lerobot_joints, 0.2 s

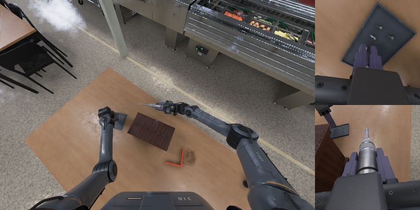R joints 43 28 -86 65 -10 26 41, 526 2 149, 25 89 -38, 96 -27 0, 34. L joints 6 0 16 75 9 -80 -15, 440 360 41, 1 0 -100, 17 -99 0, 8. Torso joints 590. Base. Head 0 68. Camera 217 0 938, 38 0 -93, 0 -100 0
{"right_j1.pos": 43.3, "right_j2.pos": 27.7, "right_j3.pos": -85.8, "right_j4.pos": 64.7, "right_j5.pos": -9.8, "right_j6.pos": 26.0, "right_j7.pos": 41.3, "right_grip.pos": 36, "left_j1.pos": 5.7, "left_j2.pos": 0.1, "left_j3.pos": 15.7, "left_j4.pos": 75.3, "left_j5.pos": 9.4, "left_j6.pos": -80.4, "left_j7.pos": -14.9, "left_grip.pos": 8, "t1.pos": 589.8, "forward.pos": 0.0, "left.pos": 0.0, "turn_left.pos": 0.0, "pan.pos": 0.1, "tilt.pos": 68.0}

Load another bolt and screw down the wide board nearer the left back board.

{"right_j1.pos": 43.3, "right_j2.pos": 27.7, "right_j3.pos": -85.8, "right_j4.pos": 64.7, "right_j5.pos": -9.7, "right_j6.pos": 26.2, "right_j7.pos": 41.4, "right_grip.pos": 0, "left_j1.pos": 5.8, "left_j2.pos": 0.0, "left_j3.pos": 15.7, "left_j4.pos": 75.1, "left_j5.pos": 9.4, "left_j6.pos": -80.2, "left_j7.pos": -14.9, "left_grip.pos": 9, "t1.pos": 589.9, "forward.pos": 0.0, "left.pos": 0.0, "turn_left.pos": 0.0, "pan.pos": 0.1, "tilt.pos": 68.0}
